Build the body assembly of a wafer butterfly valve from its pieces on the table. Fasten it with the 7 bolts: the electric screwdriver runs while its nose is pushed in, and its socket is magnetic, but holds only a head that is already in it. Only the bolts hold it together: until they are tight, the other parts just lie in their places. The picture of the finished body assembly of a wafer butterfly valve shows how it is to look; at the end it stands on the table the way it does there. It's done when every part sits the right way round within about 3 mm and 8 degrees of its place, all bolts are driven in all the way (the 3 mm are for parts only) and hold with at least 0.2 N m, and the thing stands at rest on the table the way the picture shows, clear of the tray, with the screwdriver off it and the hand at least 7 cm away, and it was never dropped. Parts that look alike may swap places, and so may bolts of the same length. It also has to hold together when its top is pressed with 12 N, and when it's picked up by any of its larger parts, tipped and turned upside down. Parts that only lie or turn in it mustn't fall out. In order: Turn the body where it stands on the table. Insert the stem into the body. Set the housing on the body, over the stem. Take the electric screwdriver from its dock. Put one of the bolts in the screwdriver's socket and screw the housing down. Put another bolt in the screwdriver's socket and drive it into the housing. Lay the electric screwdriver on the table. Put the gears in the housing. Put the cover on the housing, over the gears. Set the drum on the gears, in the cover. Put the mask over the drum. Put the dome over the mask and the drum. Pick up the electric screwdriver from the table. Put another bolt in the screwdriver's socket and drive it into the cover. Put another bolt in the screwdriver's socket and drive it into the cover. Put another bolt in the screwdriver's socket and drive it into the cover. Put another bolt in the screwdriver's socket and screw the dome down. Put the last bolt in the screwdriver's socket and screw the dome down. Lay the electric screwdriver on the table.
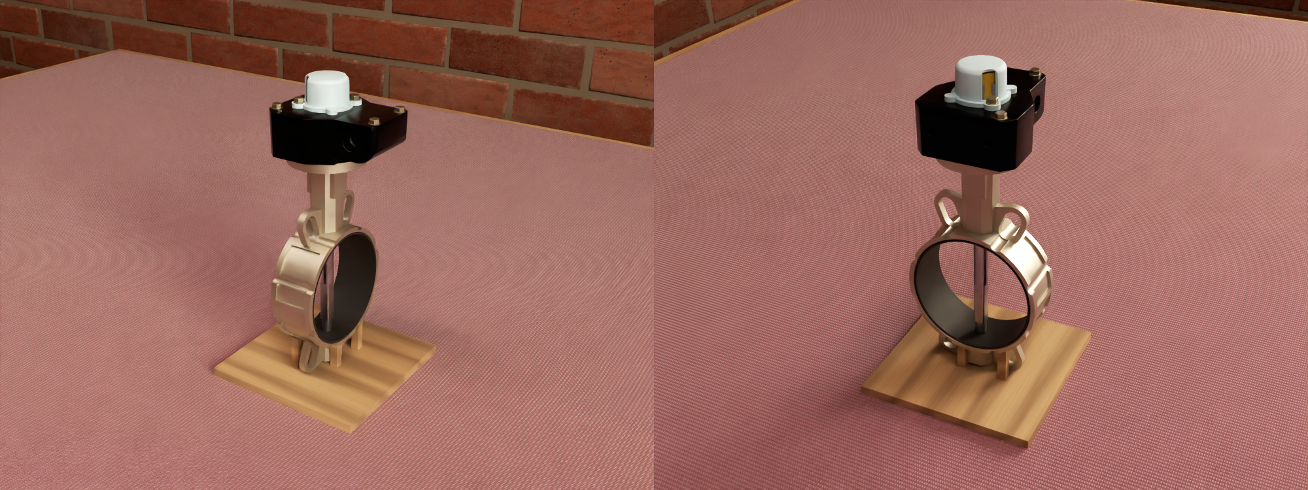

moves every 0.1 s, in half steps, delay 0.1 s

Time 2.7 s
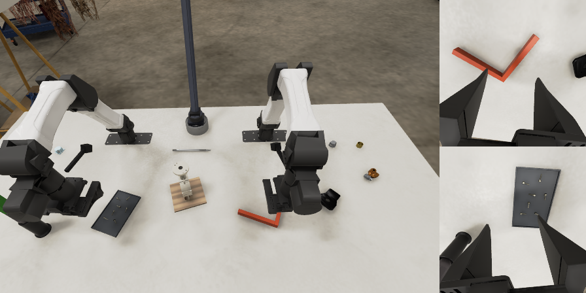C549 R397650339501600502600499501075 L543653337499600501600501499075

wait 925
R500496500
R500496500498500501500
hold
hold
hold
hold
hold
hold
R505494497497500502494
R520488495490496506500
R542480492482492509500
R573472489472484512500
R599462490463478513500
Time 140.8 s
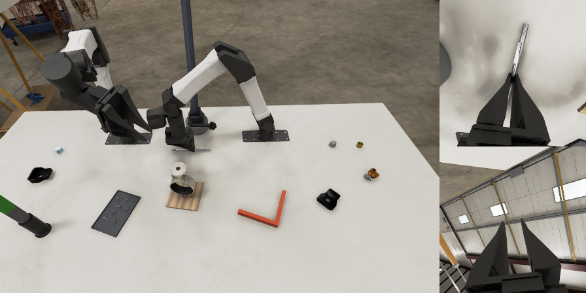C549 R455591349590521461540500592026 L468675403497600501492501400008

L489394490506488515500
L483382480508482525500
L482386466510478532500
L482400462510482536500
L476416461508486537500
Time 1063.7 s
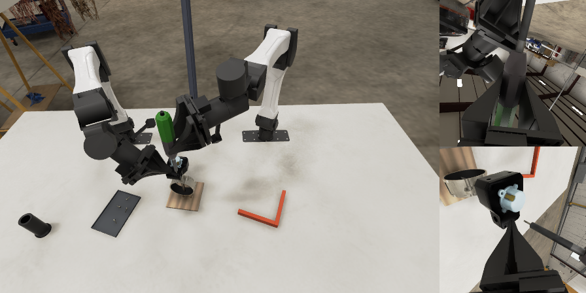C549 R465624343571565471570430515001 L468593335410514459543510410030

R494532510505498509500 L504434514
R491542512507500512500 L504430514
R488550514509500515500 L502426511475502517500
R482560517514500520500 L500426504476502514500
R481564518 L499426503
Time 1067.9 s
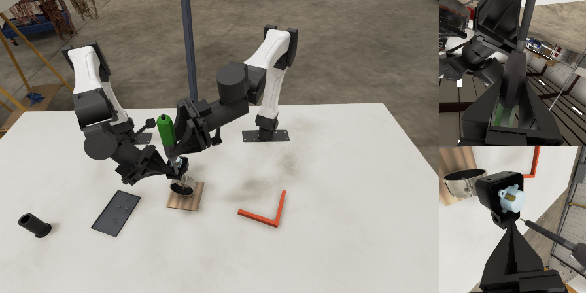C549 R465625343570565471570430514000 L468595335410514459543510410030

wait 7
L499430505
L495438508476506514500
L494442506
L494444506
L496450505479506512500
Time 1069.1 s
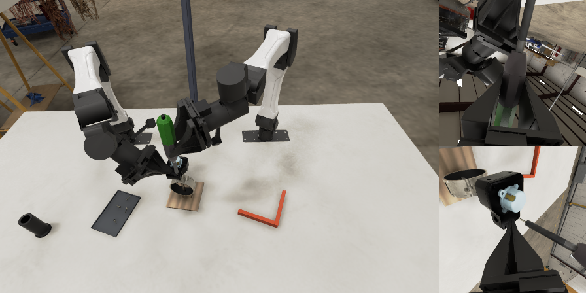C549 R465625343570565471570430514000 L468595335410514459543510410030

L496456505481504511500
L496464505485504509500
L498474504488504507500
L498478504490504506500
L497476502
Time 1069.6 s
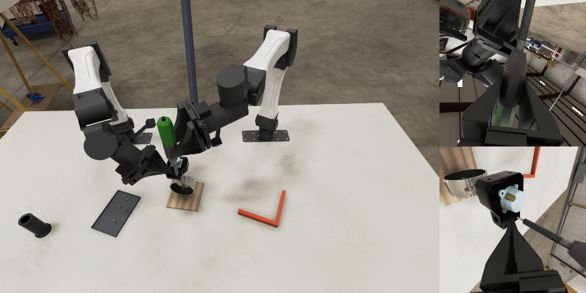C549 R465625343570565471570430514000 L468597335410515459542510410030

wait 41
L497474502490502506500
L502468499489500504500
L504462495488498503500
L504452491481498504500
L503444489478498506500
L502458487480496505500
L503476486484494505500
L502480487486496504500
L503484489488496503500
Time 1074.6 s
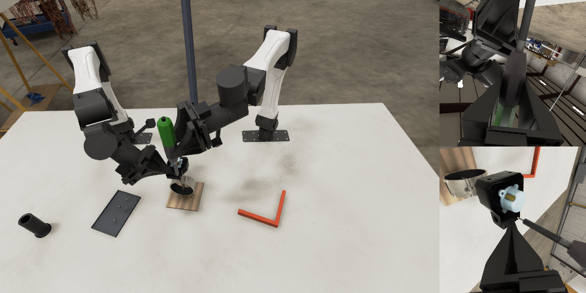C549 R465625343570565471570430514000 L468597334410515459543509410030

L506490494492498502500
L508494498496500500500
L507488496492500502500
L506480494489500504500
L504478495487502505500
L503478498490502506500
L502478499
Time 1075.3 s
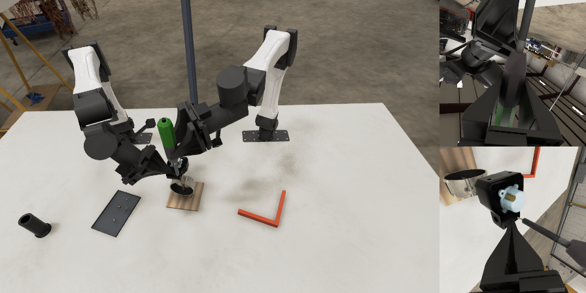C549 R465625343570565471570430514000 L468598334410515459543509410030

L502476496490502506500
hold
hold
hold
hold
L502476496
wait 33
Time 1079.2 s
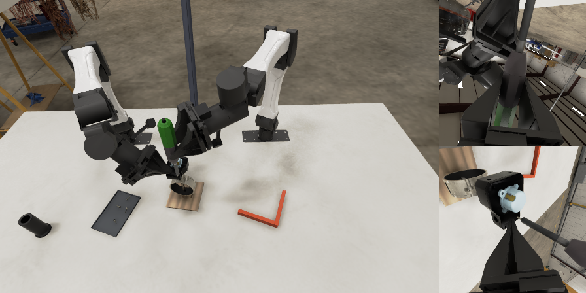C549 R465625343570565471570430514000 L468598335410515459542509410030

hold
L501470502485500506500
L501466509482500506500
L498468513480498505500
L498470515479498503500
L501476518480498498500
R479554515516504519500 L502488522483498494500
L500494523485498490500
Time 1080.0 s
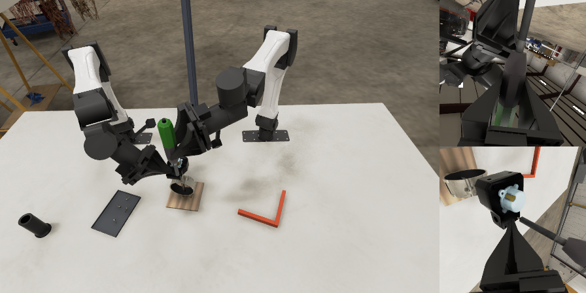C549 R465625343570565471571431514000 L467598336410515459543507410030

L500498523485498490500
L500500523487498489500
L502504522488500491500
L503504521490500492500
L504506519
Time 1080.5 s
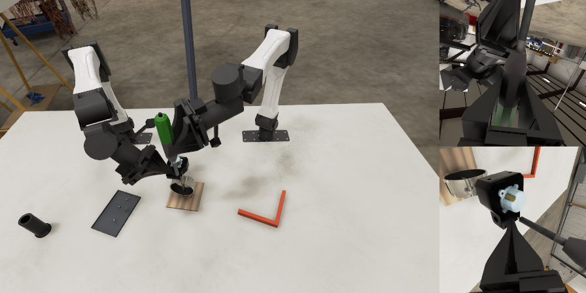C549 R465625343570565471571431514000 L466598338411516458543500410030

L506506518
L506506515497498495500
hold
hold
hold
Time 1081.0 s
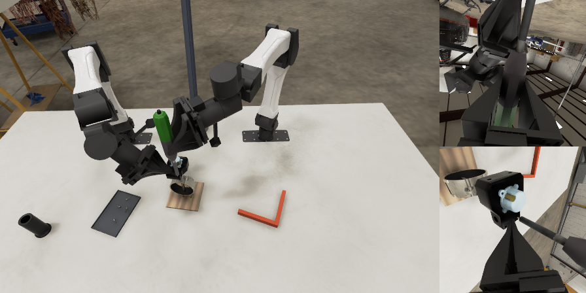C549 R465625343570565471571431514000 L466598339411516457543496410030

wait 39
L505504509
L500498504499500498500
L497508502501500497500
L498532504506498494500
L501556506513498490500
L503578510519498484500
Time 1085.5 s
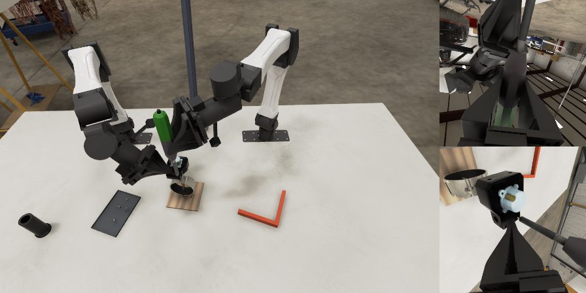C549 R465625343570565471571431514000 L465598339411516457543496410030

L507598512525498480500
L512616516532498476500
L515634521539498472500
L520654525547496465500
L525672530552496462500
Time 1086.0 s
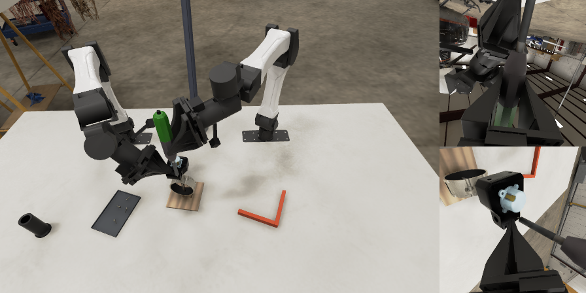C549 R465625343570565471571431514000 L465599339411516457543496410030

L529690536559496458500
L533700539562496456500
L533700539
L533698539561496454500
hold
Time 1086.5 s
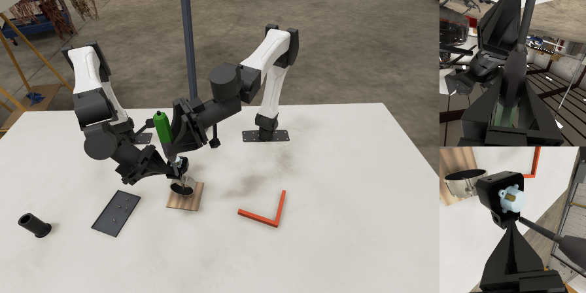C549 R465625343570565471571431514000 L465601339411517457543496410030

hold
hold
hold
hold
L533696539
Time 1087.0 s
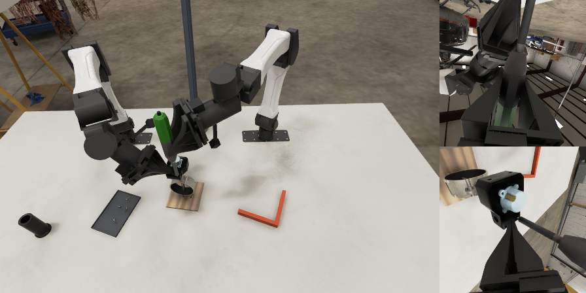C549 R465625343570565471571431514000 L465601339411517457543496410030

hold
hold
hold
L533696539
hold
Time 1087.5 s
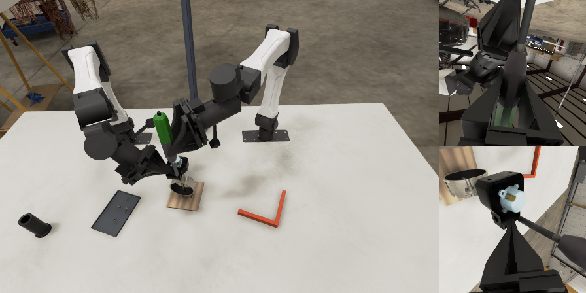C549 R465625343570565471571431514000 L465601339411517457543496410030

hold
L533696539
hold
hold
L533696539
